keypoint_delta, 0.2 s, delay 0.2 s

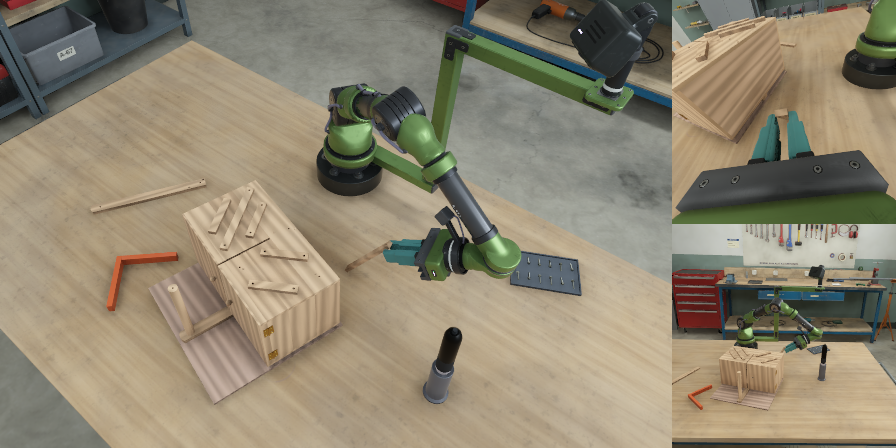R 112 865 672, -81 43 40, 44 0 90, 15. Camera 1745, 0 76 65, 100 0 0

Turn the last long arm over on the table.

R510494495556580478552580470
